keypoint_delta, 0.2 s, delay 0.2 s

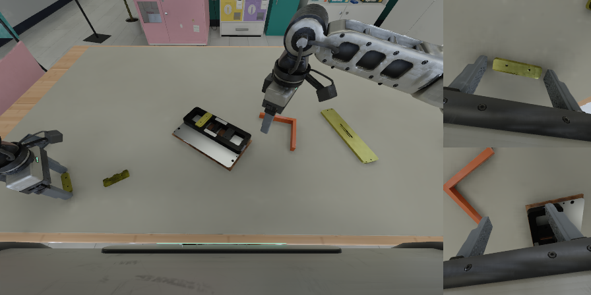R 141 327 310, 0 100 0, -56 0 -83, 80. L -453 437 167, 0 100 0, 59 0 -81, 86. Base. Head 0 57. Camera 450, 0 84 55, 100 0 0

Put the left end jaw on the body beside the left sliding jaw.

R514502502500499495500499506 L500500500486500519514500481 B500500500
